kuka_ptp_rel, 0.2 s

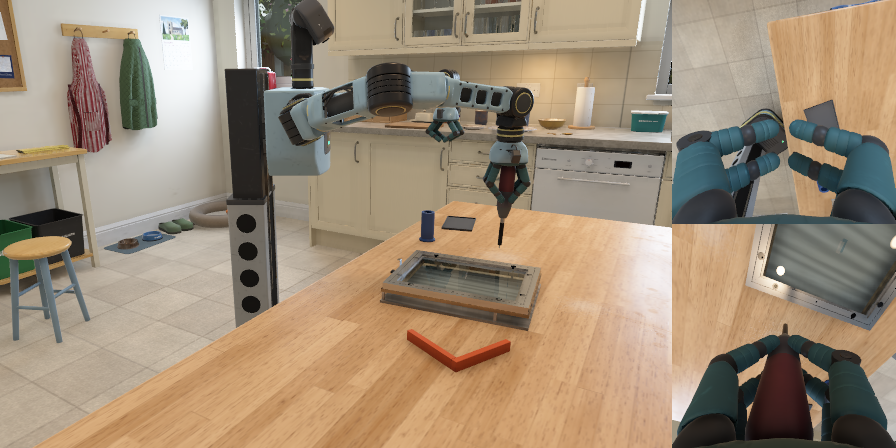R joints 116 45 -121 77 -67 80 30, 559 -293 200, 2 5 -100, -100 8 -1, 7, tips 19 -12 129, 19 12 129, -19 11 129, -19 -11 129. L joints 97 57 -84 86 93 -102 170, 517 326 243, 0 0 -100, 77 -64 0, 8, tips 19 12 109, 19 -12 109, -19 -12 109, -19 12 109. Torso joints 645. Base. Camera 198 -1501 485, -4 96 -28, 100 3 -1

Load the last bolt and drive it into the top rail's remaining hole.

R: PTP_REL {A1 -2.01, A2 0.36, A3 0.36, A4 -7.04, A5 -1.12, A6 1.47, A7 -11.18}
R: GRIP(0.0)
R: SET_middle({middle_x 0.0, middle_y 0.0, middle_z 1.0})
L: PTP_REL {A1 -0.01, A2 0.04, A3 0.03, A4 0.06, A5 0.00, A6 -0.01, A7 0.02}
L: GRIP(8.5)
